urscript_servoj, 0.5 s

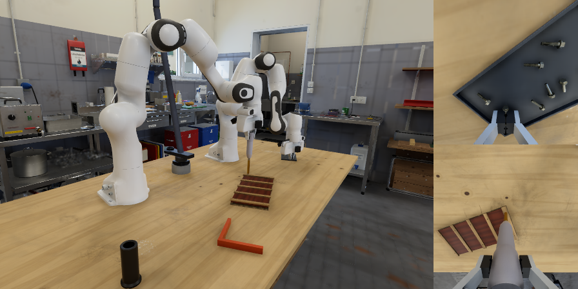R joints 32 12 30 122 -8 47 67, 330 136 219, 0 0 -100, 0 100 0, 35. L joints -59 24 13 150 -36 9 -26, 379 613 16, 0 0 -100, 25 97 0, 1. Camera 904 -931 464, -57 79 -23, 81 59 2
servoj([0.5659, 0.2172, 0.5173, 2.1333, -0.1457, 0.8242, 1.1679]) # right
rq_move(145) # right
servoj([-1.0384, 0.4118, 0.2350, 2.6108, -0.6300, 0.1609, -0.4482]) # left
rq_move(251) # left

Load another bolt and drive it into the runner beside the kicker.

servoj([0.5649, 0.2148, 0.5181, 2.1339, -0.1431, 0.8243, 1.1654]) # right
rq_move(177) # right
servoj([-1.0358, 0.4146, 0.2321, 2.6092, -0.6324, 0.1583, -0.4467]) # left
rq_move(235) # left
